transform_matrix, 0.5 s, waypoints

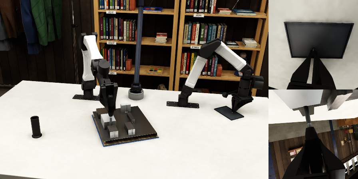R 476 -61 152, 78 45 -43, -50 87 0, 32. L 124 592 21, 0 0 -100, -92 -39 0, 9. Camera 1689 208 791, -91 -12 -40, -14 99 2
right matrix: -0.368 -0.499 0.785 0.476 -0.215 0.867 0.450 -0.061 -0.905 -0.003 -0.426 0.152; gripper: 0.032
left matrix: 0.393 -0.919 0.002 0.124 -0.919 -0.393 0.003 0.592 -0.002 -0.003 -1.000 0.021; gripper: 0.009

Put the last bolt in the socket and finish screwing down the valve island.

right matrix: -0.368 -0.500 0.784 0.476 -0.217 0.866 0.451 -0.061 -0.904 -0.004 -0.427 0.152; gripper: 0.022
left matrix: 0.393 -0.919 0.002 0.124 -0.919 -0.393 0.003 0.593 -0.002 -0.004 -1.000 0.015
